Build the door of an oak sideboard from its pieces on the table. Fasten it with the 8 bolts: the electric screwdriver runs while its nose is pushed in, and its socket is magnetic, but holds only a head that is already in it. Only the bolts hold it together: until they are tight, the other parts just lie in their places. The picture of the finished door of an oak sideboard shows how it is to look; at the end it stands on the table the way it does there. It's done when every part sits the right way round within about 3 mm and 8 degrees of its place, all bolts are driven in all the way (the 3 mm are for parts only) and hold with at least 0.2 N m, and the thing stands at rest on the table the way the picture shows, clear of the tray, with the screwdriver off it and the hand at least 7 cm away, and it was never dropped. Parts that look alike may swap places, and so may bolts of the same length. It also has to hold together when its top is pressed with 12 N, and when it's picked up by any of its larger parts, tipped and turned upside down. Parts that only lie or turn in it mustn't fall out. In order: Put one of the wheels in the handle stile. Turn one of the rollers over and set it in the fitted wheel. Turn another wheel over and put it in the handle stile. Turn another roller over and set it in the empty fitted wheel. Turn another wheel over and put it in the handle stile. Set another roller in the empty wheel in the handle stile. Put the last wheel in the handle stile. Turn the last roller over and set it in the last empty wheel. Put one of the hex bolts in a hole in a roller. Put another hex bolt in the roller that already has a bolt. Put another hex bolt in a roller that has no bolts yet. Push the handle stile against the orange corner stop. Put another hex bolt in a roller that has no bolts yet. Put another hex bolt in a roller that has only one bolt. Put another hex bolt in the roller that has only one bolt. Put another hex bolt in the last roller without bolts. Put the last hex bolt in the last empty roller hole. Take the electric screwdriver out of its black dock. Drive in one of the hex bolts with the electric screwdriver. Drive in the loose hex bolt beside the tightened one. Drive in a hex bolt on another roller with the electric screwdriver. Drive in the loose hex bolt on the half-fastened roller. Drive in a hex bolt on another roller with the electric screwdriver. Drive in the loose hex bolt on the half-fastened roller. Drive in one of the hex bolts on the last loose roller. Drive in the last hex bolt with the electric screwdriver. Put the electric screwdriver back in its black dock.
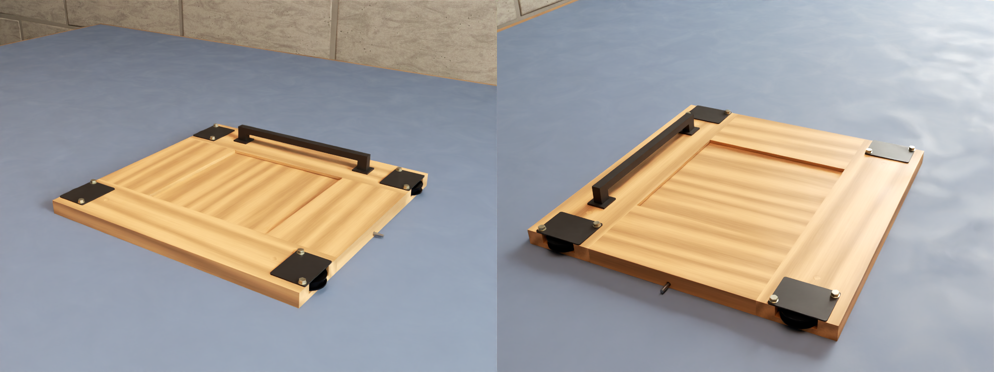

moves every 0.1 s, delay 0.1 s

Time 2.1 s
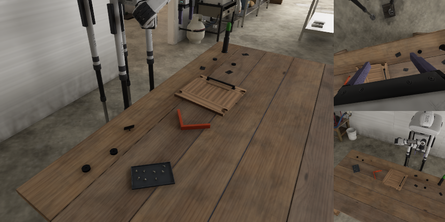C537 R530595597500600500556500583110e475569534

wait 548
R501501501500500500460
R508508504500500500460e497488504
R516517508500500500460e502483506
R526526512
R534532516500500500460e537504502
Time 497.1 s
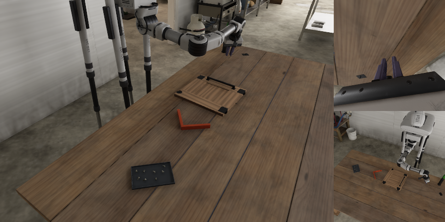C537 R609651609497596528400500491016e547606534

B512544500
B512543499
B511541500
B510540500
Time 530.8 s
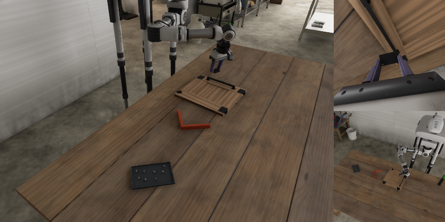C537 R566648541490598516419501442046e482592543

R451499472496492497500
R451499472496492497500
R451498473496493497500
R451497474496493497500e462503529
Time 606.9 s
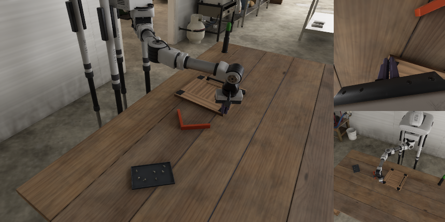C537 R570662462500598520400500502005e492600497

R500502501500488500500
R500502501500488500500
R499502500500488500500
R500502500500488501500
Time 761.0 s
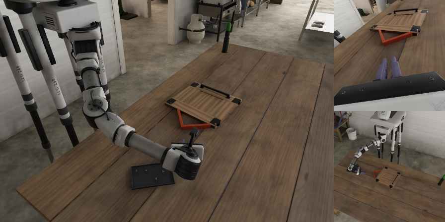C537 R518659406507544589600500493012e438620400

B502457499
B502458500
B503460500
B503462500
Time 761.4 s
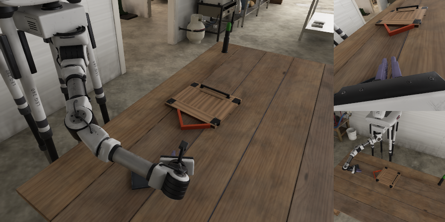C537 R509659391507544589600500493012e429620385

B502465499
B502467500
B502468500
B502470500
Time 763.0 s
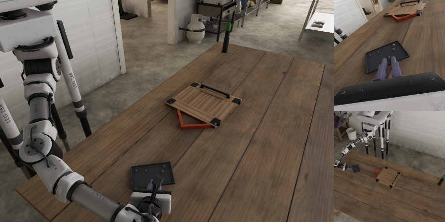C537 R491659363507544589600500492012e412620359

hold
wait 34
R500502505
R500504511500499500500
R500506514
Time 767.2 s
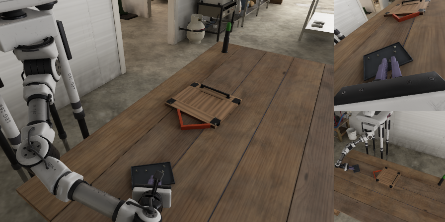C537 R492662369506544589600500493012e409623359

R500506503
hold
R500501499
hold
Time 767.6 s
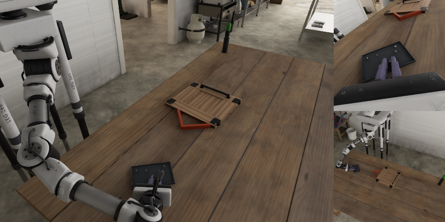C537 R491664370505544589600500494012e409624359

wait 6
R500502500
R500504500
R500500500
hold
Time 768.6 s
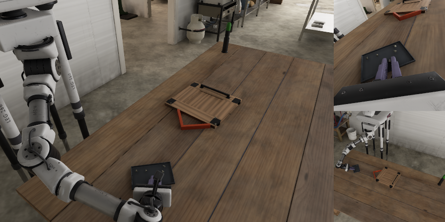C537 R492664370505544590600500494012e409624359

hold
hold
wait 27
R500499501
hold
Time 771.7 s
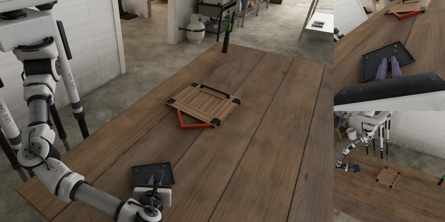C537 R492664370505544589600500494012e409624359

R500499501
R500500500
R500501500
R500502500
R500502500
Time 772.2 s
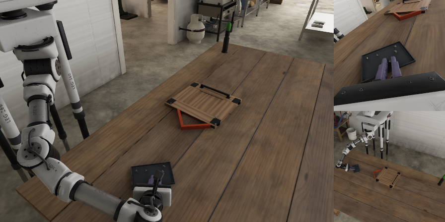C537 R492664371505544589600500494012e409624359

hold
hold
hold
hold
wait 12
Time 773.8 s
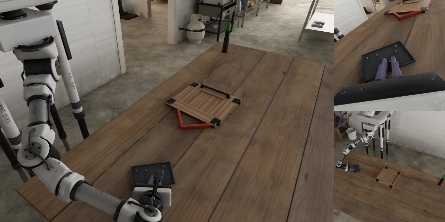C537 R491664371505544590600500494012e409624359

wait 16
R500500500
R500499501
hold
R500500500
R500501500
R500502500
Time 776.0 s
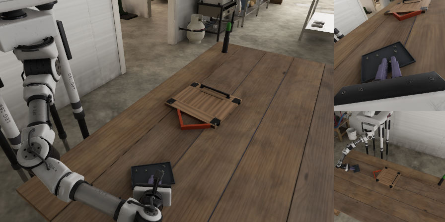C537 R492664371505544589600500494012e409624359

hold
hold
hold
hold
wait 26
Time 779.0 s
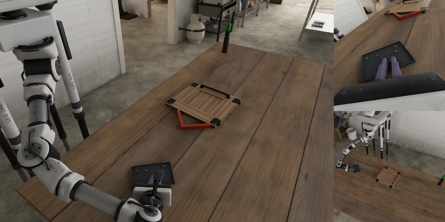C537 R491664371505544590600500494012e409624359

hold
R500501500500500500496
hold
R500501500500500500496
R500501500500500500497
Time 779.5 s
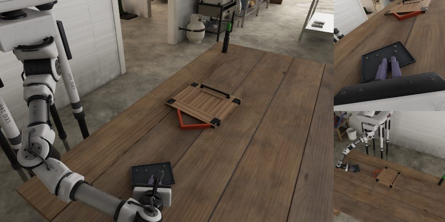C537 R491664371505544590600500494009e409624359

hold
R500501500499500500497
hold
hold
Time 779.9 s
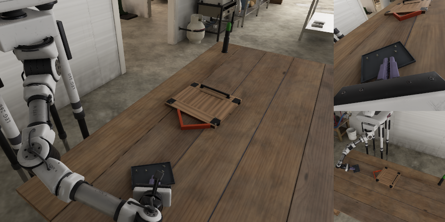C537 R491664371505545589600500494005e409624359

R500501500500500500504
hold
hold
hold
hold
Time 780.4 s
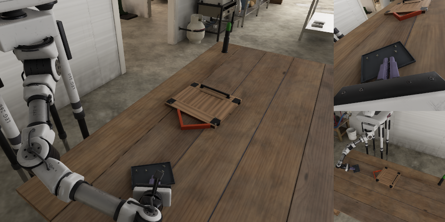C537 R491664371505544589600500494005e409624359

hold
hold
hold
hold
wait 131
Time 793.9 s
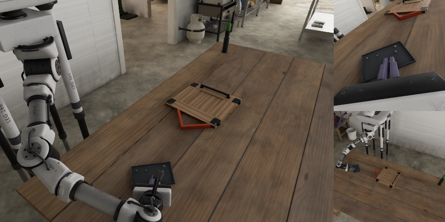C537 R491664371505544589600500494005e409624359

hold
hold
hold
hold
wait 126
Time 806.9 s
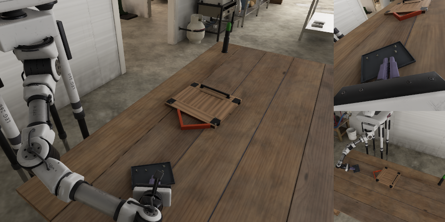C537 R491664371505544589600500494005e409624359

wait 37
R500496500
R500489500500501500500
R499483497498506500500
R497482492496512501500
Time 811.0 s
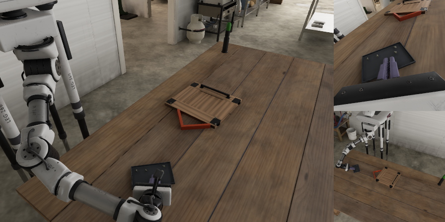C537 R492662371506545589600500493005e406623358

R495483486493521502500
R493486482490529503500
R491487479489533504500
R489487478489535505500
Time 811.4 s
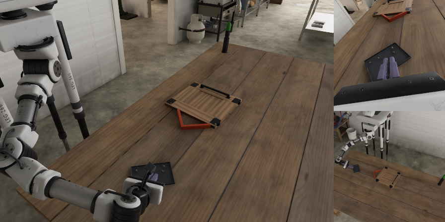C537 R489655365532556577592501462005e384620354

R490489479490535507500
R490491480490535508500e452469500
R491493479492534509500
R490494478493535510500
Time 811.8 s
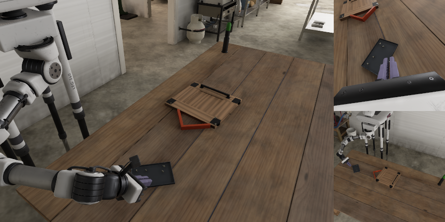C537 R485651356556570545563500422005e364608354

R491494478495535512500
R491495479496535512500
R491497478497535513500
R490499478498535513500
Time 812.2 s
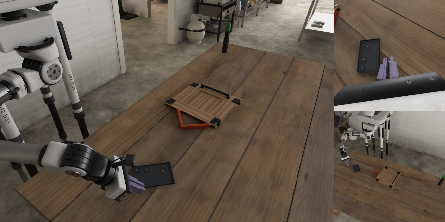C537 R481649348557581511518501402005e360585355

R490499478500535513500
R491499479502535513500
R491499479504535512500
R491500479505536512500e525485499
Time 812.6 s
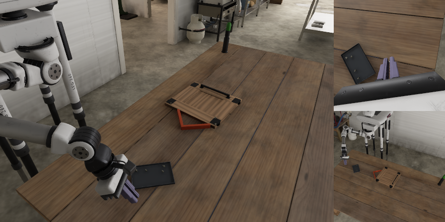C537 R477649339540591487469500405005e369568357

R490501479507536511500e522501495
R491501479508535511500
R491502478509535510500
R492501479510535508500
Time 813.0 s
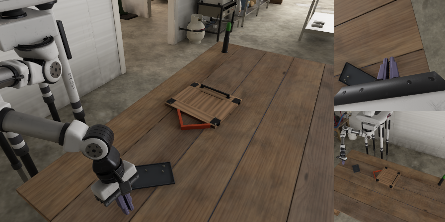C537 R473649330517597482427501432005e379568355

R491503479510535507500
R490505479511534506500
R490507479512534504500
R491507479512534502500
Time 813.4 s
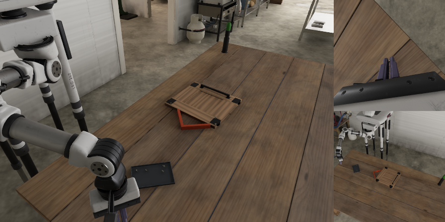C537 R470650321502600493403500475005e386571354

R491506479512533500500
R492506480511532499500
R492505483510527499500
R494504487508522498500
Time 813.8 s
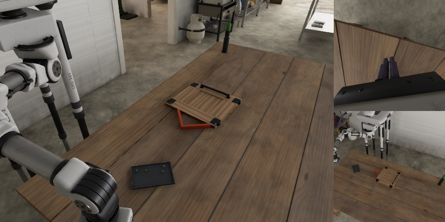C537 R466653313502600509402500522005e389577353

R495502490505516498500
R497502493503511499500
R498501496502506499500
hold
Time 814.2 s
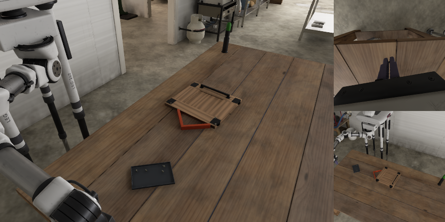C537 R464654309507599516409500541005e388580352

hold
hold
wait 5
B500501500
B500503500
